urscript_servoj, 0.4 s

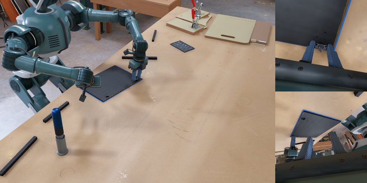R joints 112 46 -124 82 -25 81 79, 454 -188 136, -36 62 -70, -86 -50 0, 44. L joints 92 25 -100 73 -81 88 -147, 527 141 30, -13 3 -99, 24 97 0, 32. Torso joints 257. Base. Camera 1249 -1188 991, -39 72 -58, 87 48 2
servoj([1.9608, 0.8069, -2.1587, 1.4286, -0.4403, 1.4173, 1.3772]) # right
rq_move(154) # right
servoj([1.5995, 0.4376, -1.7403, 1.2790, -1.4193, 1.5352, -2.5586]) # left
rq_move(182) # left
set_torso([0.257])
set_base([0.000, 0.000, 0.0000])

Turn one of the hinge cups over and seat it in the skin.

servoj([1.9603, 0.8063, -2.1585, 1.4276, -0.4401, 1.4175, 1.3766]) # right
servoj([1.5849, 0.4195, -1.7466, 1.2443, -1.4157, 1.5452, -2.5725]) # left
rq_move(255) # left
set_base([0.000, 0.000, 0.0003])
